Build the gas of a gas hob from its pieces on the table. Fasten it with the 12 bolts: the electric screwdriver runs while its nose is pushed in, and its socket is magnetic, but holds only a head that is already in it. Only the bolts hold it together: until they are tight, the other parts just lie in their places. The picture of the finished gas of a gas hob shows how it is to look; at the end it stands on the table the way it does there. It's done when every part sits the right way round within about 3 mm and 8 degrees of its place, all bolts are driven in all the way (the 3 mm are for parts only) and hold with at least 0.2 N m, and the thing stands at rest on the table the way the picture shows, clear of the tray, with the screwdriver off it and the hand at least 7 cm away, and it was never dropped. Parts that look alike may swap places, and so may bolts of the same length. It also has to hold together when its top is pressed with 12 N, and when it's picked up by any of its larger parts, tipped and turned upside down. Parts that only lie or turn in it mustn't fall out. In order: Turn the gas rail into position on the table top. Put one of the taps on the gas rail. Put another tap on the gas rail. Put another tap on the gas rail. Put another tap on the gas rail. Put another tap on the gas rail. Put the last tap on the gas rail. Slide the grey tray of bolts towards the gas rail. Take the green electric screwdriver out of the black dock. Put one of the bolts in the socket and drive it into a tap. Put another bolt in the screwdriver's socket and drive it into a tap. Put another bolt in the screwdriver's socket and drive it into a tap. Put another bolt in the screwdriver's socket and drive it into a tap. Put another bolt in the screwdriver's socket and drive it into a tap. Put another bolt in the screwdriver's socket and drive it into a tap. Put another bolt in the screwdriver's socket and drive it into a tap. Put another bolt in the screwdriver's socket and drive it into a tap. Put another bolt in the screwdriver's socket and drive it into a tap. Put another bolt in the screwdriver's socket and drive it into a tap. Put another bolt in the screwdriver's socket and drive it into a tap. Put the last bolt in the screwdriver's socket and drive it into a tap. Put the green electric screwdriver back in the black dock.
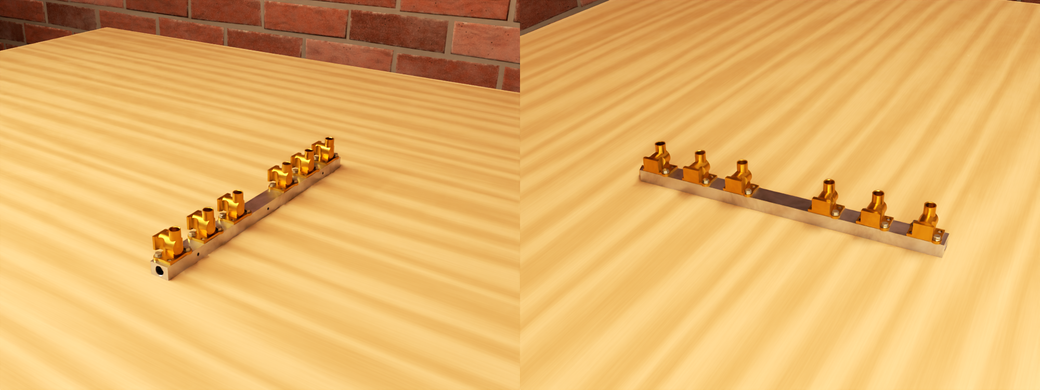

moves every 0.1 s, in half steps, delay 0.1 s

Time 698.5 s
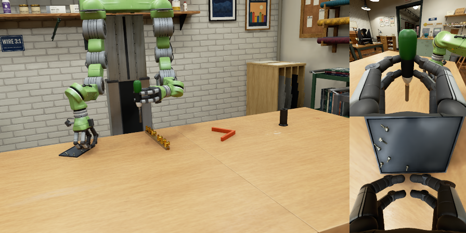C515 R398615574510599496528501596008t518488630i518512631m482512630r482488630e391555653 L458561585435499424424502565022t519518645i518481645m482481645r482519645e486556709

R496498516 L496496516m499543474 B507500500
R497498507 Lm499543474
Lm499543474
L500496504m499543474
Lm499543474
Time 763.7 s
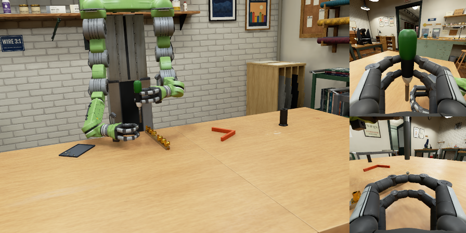C515 R455602586595501469469500405000t518494630i518507630m482505631r482494631e393560671 L458562586435499424424501565021t519518645i518481645m482481645r482518645e486556709

R515496495 Li498543474m498544472r498456470
Li498543474m498544472r498456470
Li498543473m498544472r498456470
Li498543473m498544472r498456470
Li498543474m498544472r498456470
Li498543474m498544472r498456470
Li498543474m498544472r498456470
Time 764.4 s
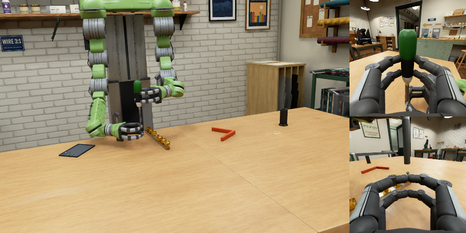C515 R459601585595500468468500405000t518494630i518507630m482505631r482494631e394560670 L458562586435499424424501565021t519518645i518481645m482481645r482518645e486556709

Li498543474m498544472r498456470
Li498543474m498544472r498456470
Li498543474m498544472r498456470
Li498543473m498544472r498456470
Li498543473m498544472r498456470
R499492502 Li498543474m498544472r498456470
R499484502 Li498543474m498544472r498456470
R499482502 Li498543474m498544472r498456470
R499484502 Li498543474m498544472r498456470
R501486503 Li498543473m498544472r498456470
R501488503 Li498543473m498544472r498456470
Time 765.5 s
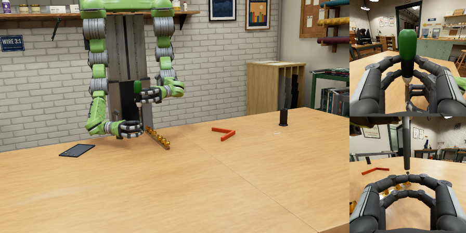C515 R459598585595500468468500405000t518494630i518507630m482505631r482494631e394560672 L458562586435499424424501565021t519518645i518481645m482481645r482518645e486556709

R499488502 Li498543474m498544472r498456470
R499490502 Li498543474m498544472r498456470
R500492500 Li498543473m498543472r498456470
R502494501 Li498543473m498544472r498456470
Rt500505496 Li498543474m498544472r498456470
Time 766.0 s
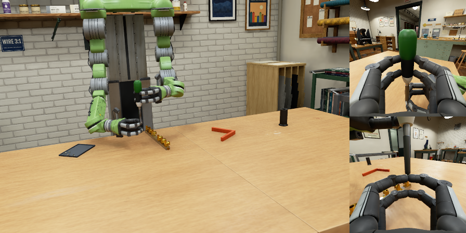C515 R459596585595500468468500405000t518494630i518508631m482505631r482494631e393559673 L458561586435499424424501565021t519518645i518481645m482481645r482518645e486556709

R500498504 Li498543474m498544472r498456470
R499498504 Li498543474m498544472r498456470
R497498501 Li498543473m498544472r498456470
Li498543473m498544472r498456470
R499498497 Li498543473m498544472r498456470
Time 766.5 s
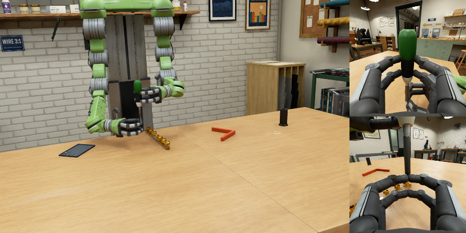C515 R459596585595500468468500405000t518494630i518508631m482505631r482494631e393559673 L459561586435499424424501565021t519518645i518481645m482481645r482518645e486556709

R501498498 Li498543474m498544472r498456470
R503498503 Li498543474m498544472r498456470
Li498543474m498544472r498456470
R501498503 Li498543473m498544472r498456470
Li498543473m498544472r498456470
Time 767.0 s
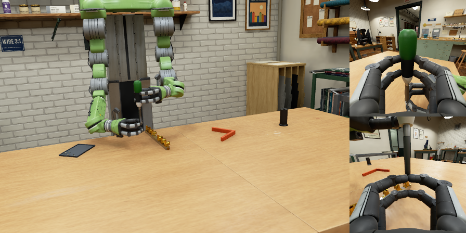C515 R459596585595500468468500405000t518494630i518508631m482505631r482494631e393559673 L458561586435498424424501565021t519518645i518481645m482481645r482518645e486556709

Li498543474m498544472r498456470
Li498543474m498544472r498456470
R499498502 Li498543474m498544472r498456470
Li498543473m498544472r498456470
Li498543473m498544472r498456470
Li498543474m498544472r498456470
Li498543474m498544472r498456470
Rt500506496i500492495m500490494r500510494 Li498543474m498544472r498456470
R499494502t500511492i500483489m500482487r500518488 Li498543474m498544472r498456470
R499488502t500517486i500475479m500474477r500526478 Li498543474m498544472r498456470
R499486502t500519484i500472476m500471474r500529475 Li498543473m498544472r498456470
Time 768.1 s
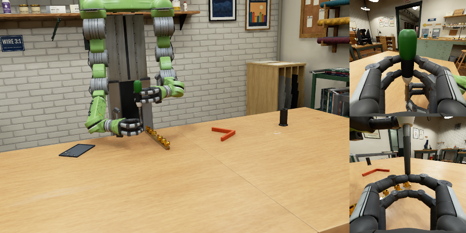C515 R459596585595500468468500405000t518494630i518508631m482505630r482495630e393559673 L459561586435498424424501565021t519518645i518481645m482481645r482518645e486556709

R499486502 Li498543473m498544472r498456470
R499488502 Li498543473m498544472r498456470
Ri500471475 Li498543473m498544472r498456470
Rt501519483 Li498543473m498543472r498456470
Rt500517486i500475478m500472476r500528476 Li498543474m498544472r498456471
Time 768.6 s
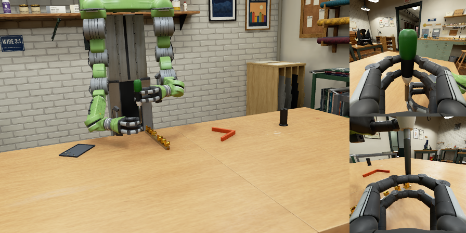C515 R459595585595500468468500405000t518497629i518505629m482505630r482495630e393559674 L459561586435498424424502565021t519518645i518481645m482480645r482518645e486555709

R502498501i500475479m500473477r500528477 Li498543474m498544472r498456471
R499502502t500516487i500476480m500474478r500527478 Li498543474m498544472r498456471
Rt500514489i500479483m500476482r500524482 Li498543474m498544472r498456471
R499500502t500513490i500480485m500478484r500522484 Li498543474m498544472r498456471
Rt500512490i500481485 Li498543474m498544472r498456471
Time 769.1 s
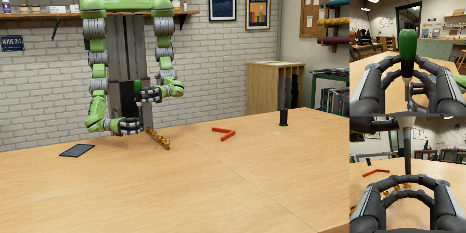C515 R459595585595500468468500405000t518497630i518505630m482505630r482495630e393559673 L459561586435498424424502565021t519518645i518481645m482480645r482518645e486556709

Rt500512491m500479485r500521485 Li498543474m498544472r498456471
R501498503m500479484 Li498543474m498544472r498456471
Li498543474m498544472r498456471
Li498543474m498544472r498456471
Li498543474m498544472r498456471
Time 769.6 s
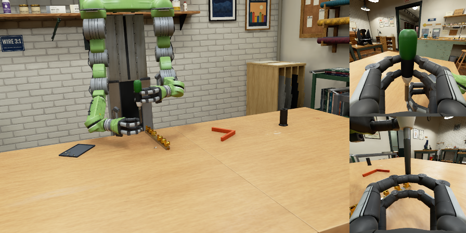C515 R459595585595500468468500405000t518497630i518505630m482505630r482495630e393559673 L459561586435498424424502565021t519518645i518481645m482480645r482518645e486556709

Li498543474m498544472r498456471
Li498543474m498544472r498456471
Ri500482486m500479485 Li498543474m498544472r498456471
Rt500506494i500488491m500486490r500514490 Li498543474m498544472r498456471
Rt500495499i500501497m500500497r500500497 Li498543474m498544472r498457471
Rt500488501i500510500m500510500r500490500 Li498543474m498544472r498456471
Rt500488501i500512501m500511500r500489500 Li498543474m498544472r498456471
Ri500511502r500491501 Li498543474m498544472r498456471
Ri500508502r500496501 Li498543474m498544472r498456471
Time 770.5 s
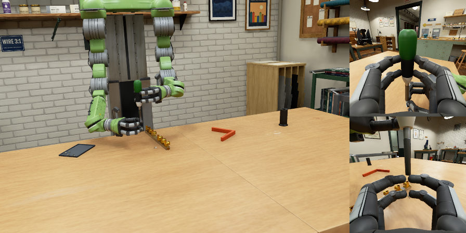C515 R459595585595500468468500405007t518487630i518511629m482512630r482488630e393559673 L458561586435498424424501565021t519518645i518481645m482481645r482518645e486556709

R500502504500500500500i500503501 Li498543474m498544472r498456471
R499502504t500498500m500502500r500498500 Li498543474m498544472r498456471
R494512504t500493501i500506500m500507500r500493500 Li498543474m498544472r498456471
R490520505t500498500i500501500m500502500r500497500 Li498543474m498544472r498456471
R490524505t500494500i500506500m500506500r500493500 Li498543474m498544472r498456471
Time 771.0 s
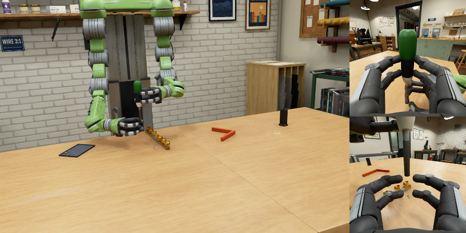C515 R459596585595500468468499405020t518482630i518518631m482518630r482482630e393559673 L459562586435499424424501565021t519518645i518481645m482481645r482518645e486556709

R490520503t500492501i500508500m500508500r500492500 Li498543474m498544472r498456471
R494512504 Li498543474m498544472r498456471
Rt500495500 Li498543474m498544472r498456471
R499498502 Li498543474m498544472r498456471
Li498543474m498544472r498456471
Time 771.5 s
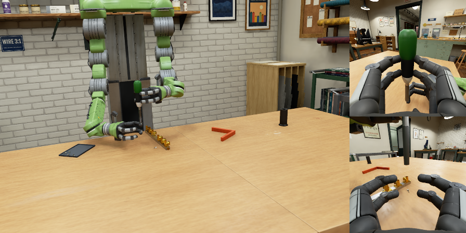C515 R457600586595500468468500405040t518472631i518528631m482528630r482473631e393560671 L458562586435499424424501565021t519518645i518481645m482481645r482518645e486556709

Li498543474m498544472r498456471
Li498543474m498544472r498456471
Li498543474m498544472r498456471
Li498543474m498544472r498456471
Li498543474m498544472r498456471
Lt501470483i498543473m498544472r498456471
Li498543473m498544472r498456471
Li498543474m498544472r498456471
Lt500470484i498543474m498544472r498456471
Li498544473m498544472r498456471
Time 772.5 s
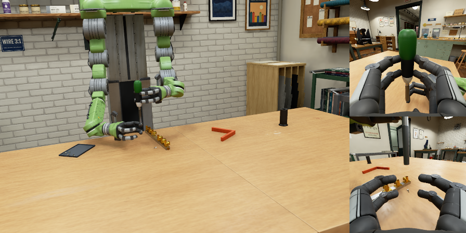C515 R457600586595500468468500405041t518471631i518528631m482528630r482472631e393560671 L458562586435499424424501565021t520518645i518480645m482481645r482518645e486556709

Li498544473m498544472r498456471
Li498544473m498544472r498456471
Li498544473m498544472r498456471
Li498544473m498544472r498456471
Li498544473m498544472r498456471
Li498544473m498544472r498456471
Li498544473m498544472r498456471
Li498544473m498544472r498456471
Li498544473m498544472r498456471
Li498544473m498544472r498456471
Li498544473m498544472r498456471
Lt499470484i498544473m498544472r498456471
Li498544473m498544472r498456471
Li498544473m498544472r498456471
Lt500470484i498543473m498544472r498456471
Li498543473m498544472r498456471
Li498543473m498544472r498456471
Li498543473m498544472r498456471
Li498544473m498544472r498456471
Li498544473m498544472r498456471
Li498544473m498544472r498456471
Li498543473m498544472r498456471
Li498543473m498544472r498456471
Li498544473m498544472r498456471
Li498544473m498544472r498456471
Li498544473m498544472r498456471
Li498544473m498544472r498456471
Li498544473m498544472r498456471
Li498544473m498544472r498456471
Li498544473m498544472r498456471
Li498544473m498544472r498456471
Li498544473m498544472r498456471
Li498544473m498544472r498456471
Li498544473m498544472r498456471
Li498544473m498544472r498456471
Li498544473m498544472r498456471
Li498544473m498544472r498456471
Li498544473m498544472r498456471
Li498544473m498544472r498456471
Li498544473m498544472r498456471
Li498544473m498544472r498456471
Li498544473m498544471r498456471
Li498544473m498544471r498456471
Li498544473m498544472r498456471
Li498544473m498544472r498456471
Li498544473m498544471r498456471
Li498544473m498544471r498456471
Li498544473m498544471r498456471
Li498544473m498544471r498456471
Li498544473m498544471r498456471
Li498544473m498544471r498456471
Li498544473m498544471r498456471
Li498544473m498544471r498456471
Li498544473m498544471r498456471
Li498544473m498544471r498456471
Li498544473m498544471r498456471
Li498544473m498544471r498456471
Li498544473m498544471r498456471
Li498544473m498544471r498456471
Li498544473m498544471r498456471
Li498544473m498544471r498456471
Li498544473m498544471r498456471
Li498544473m498544471r498456471
Li498544473m498544471r498456471
Li498544473m498544471r498456471
Li498544473m498544471r498456471
Li498544473m498544471r498456471
Li498544473m498544471r498456471
Li498544473m498544471r498456471
Li498544473m498544471r498456471
Li498544473m498544471r498456471
Li498544473m498544471r498456471
Li498544472m498544471r498456471
Li498544472m498544471r498456471
L505498504i498544473m498544471r498456471
L517498507i498544473m498544471r498456471
L534498513i498544473m498544471r498456471
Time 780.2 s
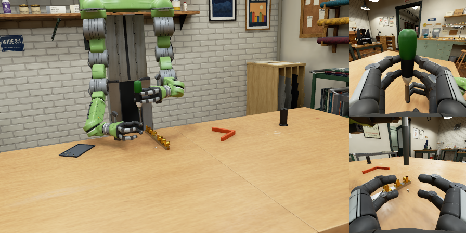C515 R457600586595500468468500405041t518471631i518528631m482528630r482472631e393560671 L459562586435499424424501565021t519518645i518481645m482481645r482518645e486556709

L550498520i498544472m498544471r498456471
L563498527500498500500i498544472m498544471r498456471
L570498530i498544472m498544471r498456471
L574498531i498544473m498544471r498456471
L578498532i498544472m498544471r498456471
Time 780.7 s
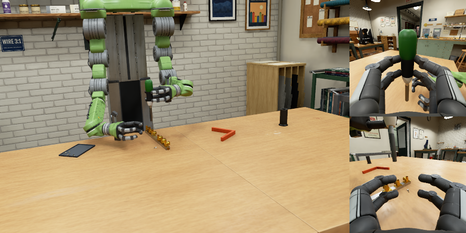C515 R457600586595500468468500405041t518471631i518528631m482528630r482472631e393560671 L474562592435499424424501565021t519518645i518481645m482481645r482518645e488556712

L578496532500498500500i498544472m498544471r498456471
L579496535i498544472m498544471r498456471
L580494538i498544472m498544471r498456471
L582494538i498544472m498544471r498456471
L580496538498498499500i498544472m498544471r498456471
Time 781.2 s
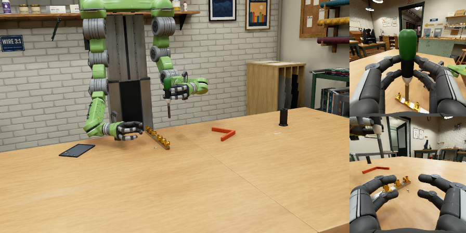C515 R457600586595500468468500405041t518471631i518528631m482528630r482472631e393560671 L495561601436499423423501564021t519518645i518481645m482481645r482518645e491555712

L574496535i498544472m498544471r498456471
L565496532i498544472m498544471r498456471
L556496526i498544472m498544471r498456471
L548498521i498544472m498544471r498456471
L533498515i498544472m498544471r498456471
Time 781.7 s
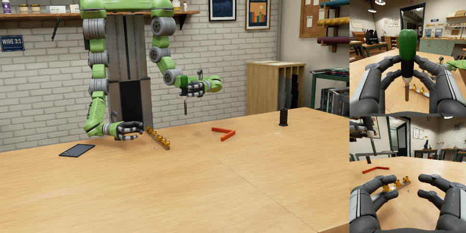C515 R457600586595500468468500405041t518471631i518528631m482528630r482472631e393560671 L512561608437499422422502563021t519518645i518481645m482481645r482518645e496555710

L520498510i498544472m498544471r498457471
Li498544472m498544471r498457471
L501496503500498500500i498544472m498544471r498456471
Li498544472m499544471r499456471
L497498501500500500500i498544472m499544471r499457471
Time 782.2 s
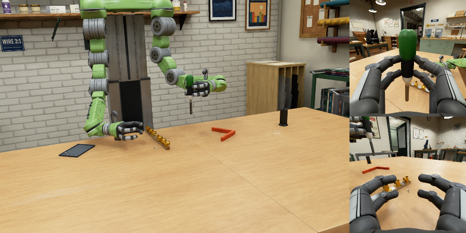C515 R457600586595500468468500405041t518471631i518528631m482528630r482472631e393560671 L517561610437499422422502562021t519518645i518481645m482481645r482518645e498554709

Li498544472m499544471r499457471
R500498500498498506500t500503500i500498500m500499500r500501500 Li498544472m499544471r499457471
R500498494493496517500t500506499i500494498m500494498r500506498 Li498544472m499544471r499456471
R503494488489490534500t500510497i500486495m500487495r500513495 Li498544472m499544471r499456471
R507492483483484555500t500515493i500477488m500477489r500523489 Li499544472m499544471r499457471
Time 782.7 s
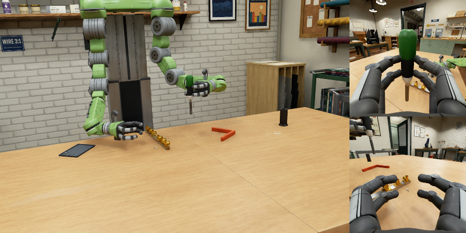C515 R457600585595504469470496405036t518474630i518526631m482527630r482474630e393559671 L517561610437499422422502563021t519518645i518481645m482481645r482518645e498554709

R509490478478482569500t500514493i500479489m500479489r500521489 Li499544472m499544471r499457471
R508488473475478576500t500515493i500480489m500480489r500520489 Li499544472m499544471r499457471
R508490473476474579500t500509498i500491498m500490498r500510498 Li499544472m499544471r499457471
R509492471478468579500t500510498i500489498m500486495r500514495 Li499544472m499544471r499457471
R510492469482464579500t501509498i500490498m500488497r500512496 Li499544472m499544471r499457471
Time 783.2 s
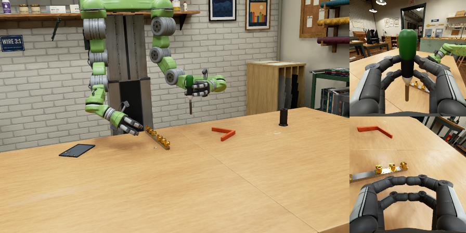C515 R459600579582554480499467406000t518491624i518504621m482506622r482494622e395554667 L517561610437499422422502563021t519518645i518481645m482481645r482518645e498554709

R511490472487460577500t501512495i500486494m500485493r500516492 Li499544472m499544471r499457471
R513492473492456574500t500495505i500508506m500506506r500494506 Li499544472m499544471r499457471
R515492474498452572500t500494504 Li499544472m499544471r499457471
R513492477500454566500i500507504 Li499544472m499544471r499457471
R510492480500460556500 Li499544472m499544471r499457471
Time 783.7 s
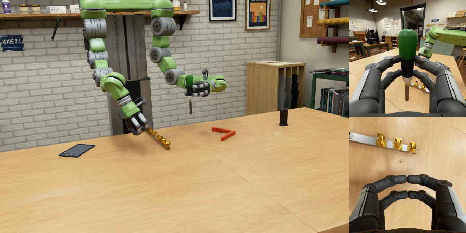C515 R461600571530595496560478423005t518489630i518510630m482510630r482490630e413539642 L517561610437499422422502563021t519518645i518481645m482481645r482518645e498554709

R507496488500470543500 L499496504i499544472m499544471r499457471
R505496493501478530500 Li499544472m499544471r499457471
R501496496499486519500m500501500 Li499544472m499544471r499457471
R498496499499494508500 Li499544472m499544471r499457471
Li499544472m499544471r499457471
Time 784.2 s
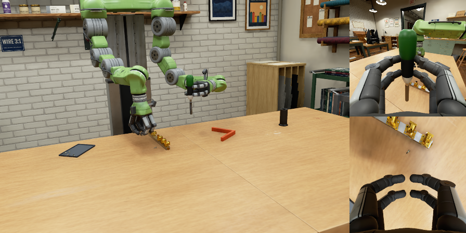C515 R462599568501600500578499437008t519488630i518512631m482512630r482488631e422531635 L517561610437499422422502563021t519518645i518481645m482481645r482518645e498554709

Li499544472m499544471r499457471
Li499544472m499544471r499457471
Li499544472m499544471r499457471
Li499544472m499544471r499457471
Li499544472m499544471r499457471
Li499544472m499544471r499457471
Li499544472m499544471r499457471
Li499544472m499544471r499457471
Li499544472m499544471r499457471
Li499544472m499544471r499457471
Li499544472m499544471r499457471
Li499544472m499544471r499457471
Li499544472m499544471r499457471
Li499544472m499544471r499457472
Li499544472m499544471r499457472
Li499544472m499544471r499457471
Li499544472m499544471r499457471
Li499544472m499544471r499457471
Li499544472m499544471r499457472
Li499544472m499544471r499457472
Li499544472m499544471r499457472
Li499544472m499544471r499457471
Li499544472m499544471r499457471
Li499544472m499544471r499457472
Li499544472m499544471r499457472
Li499544472m499544471r499457472
Li499544472m499544471r499457472
Li499544472m499544471r499457472
Li499544472m499544471r499457472
Li499544472m499544471r499457472
Li499544472m499544471r499457472
Li499544472m499544471r499457472
R499500502500502500500 Li499544472m499544471r499457472
R500506506500510500500 Li499544472m499544471r499457472
R502516511499520502500 Li499544472m499544471r499457472
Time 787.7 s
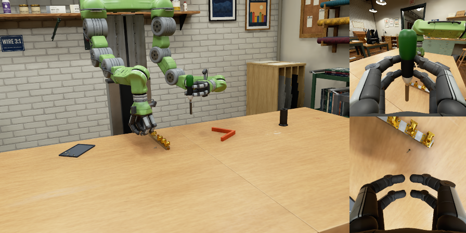C515 R462599568500600500578500437008t519488630i518512631m482512630r482488631e423531634 L517561610437499422422502563021t519518645i518481645m482481645r482518645e498554709

R505528521499534504500 Li499544472m499544471r499457472
R508538529497546503500 Li499544472m499544471r499457472
R508544533497552503500 Li499544472m499544471r499457472
R507544533497554503500 Li499544472m499544471r499457472
R507538526497548503500 Li499544472m499544471r499457472
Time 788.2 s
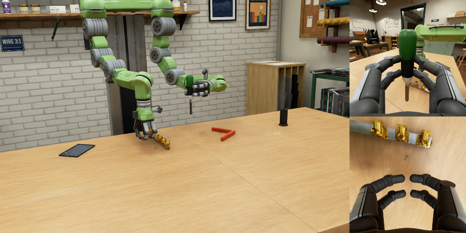C515 R464609574497600499549501413008t519488630i518512631m482512630r482488631e424534639 L517561610437499422422502563021t519518645i518481645m482481645r482518645e498554709

R507530520497538503500 Li499544472m499544471r499457472
R505520515499528502500 Li499544472m499544471r499457472
R504514512500518500500 Li499544472m499544471r499457472
R502504507498508499500 Li499544472m499544471r499457472
R499500504 Li499544472m499544471r499457472
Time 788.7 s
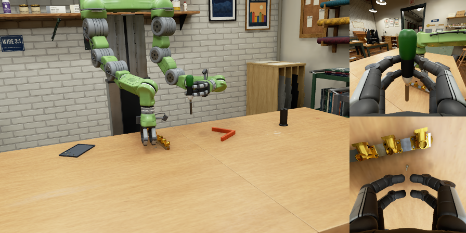C515 R466615578495600499524500403008t519488630i518512631m482512630r482488631e425535640 L517561610437499422422501563021t519518645i518481645m482481645r482518645e498554709

Li499544472m499544471r499457472
Li499544472m499544471r499457472
Li499544472m499544471r499457472
Lt500471485i499544472m499544471r499457472
Li499544472m499544471r499457472
Li499544472m499544471r499457472
Li499544472m499544471r499457472
Li499544472m499544471r499457472
Li499544472m499544471r499457472
Li499544472m499544471r499457472
Li499544472m499544471r499457472
Li499544472m499544471r499457472
Li499544472m499544471r499457472
Li499544472m499544471r499457472
Li499544472m499544471r499457472
Li499544472m499544471r499457472
Li499544472m499544471r499457472
Li499544472m499544471r499457472
Li499544472m499544471r499457472
Li499544472m499544471r499457472
Li499544472m499544471r499457472
Li499544472m499544471r499457472
Li499544472m499544471r499457472
R501496503 Li499544472m499544471r499457472
R509490506 Li499544472m499544471r499457472
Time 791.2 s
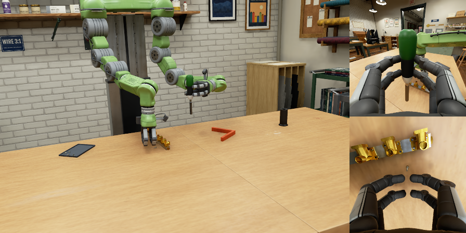C515 R466615578495600498523500403008t519488630i518512631m482512630r482488631e425535640 L517561610437499422422502563021t519518645i518481645m482481645r482518645e498554709

R515488506 Li499544472m499544471r499457472
R509498504 Li499544472m499544471r499457472
R499512502 Li499544472m499544471r499457472
R497520501 Li499544472m499544471r499457472
R497522501 Li499544472m499544471r499457472
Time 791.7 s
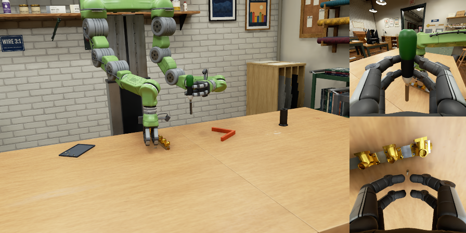C515 R468616579495600499523500403008t519488630i518512631m482512630r482488631e426535640 L517561610437499422422502563021t519518645i518481645m482481645r482518645e498554709

R497522501 Li499544472m499544471r499457472
R497520501500500500500 Li499544472m499544471r499457472
R497516501 Li499544472m499544471r499457472
R497512503 Li499544472m499544471r499457472
R497510503 Li499544472m499544471r499457472
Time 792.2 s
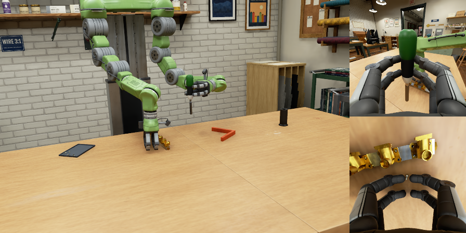C515 R469621578495600499523500403007t519488630i518511630m482512630r482488631e427535638 L517561610437499422422502563021t519518645i518481645m482481645r482518645e498554709

Ri500500501m500499500r500501500 Li499544472m499544471r499457472
Rt500504501i500496501m500495500r500505500 Li499544472m499544471r499457472
Li499544472m499544471r499457472
Rm500495500r500505500 Li499544472m499544471r499457472
Rt500498501i500499501m500495500r500504500 Li499544472m499544471r499457472
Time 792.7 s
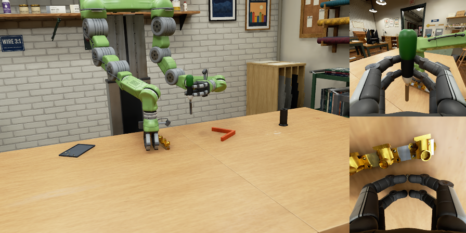C515 R469621578495600499523500403000t519492629i518508629m482508631r482493631e427535638 L517561610437499422422502563021t519518645i518481645m482481645r482518645e498554709

Rt500500501i500498500m500497498r500503498 Li499544472m499544471r499457472
Rt500502499i500495498m500494496r500506496 Li499544472m499544471r499457472
R495502507t500504499i500493497m500492495r500508495 Li499544472m499544471r499457472
R497492503i500495498m500493496r500507496 Li499544472m499544471r499457472
R497480503i500494497m500493496r500508496 Li499544472m499544471r499457472
